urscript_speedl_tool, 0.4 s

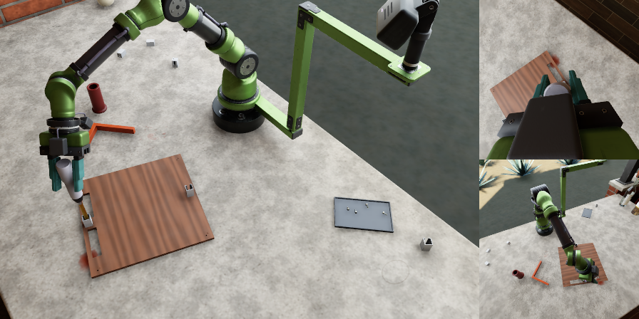R -393 790 645, -2 82 -58, -100 0 4, 39. Camera 970, 0 74 68, 100 0 0

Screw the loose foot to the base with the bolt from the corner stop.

speedl(in_tool([-0.013, 0.001, 0.018, 0.00, 0.00, 0.00]), a=5)
rq_move(176)
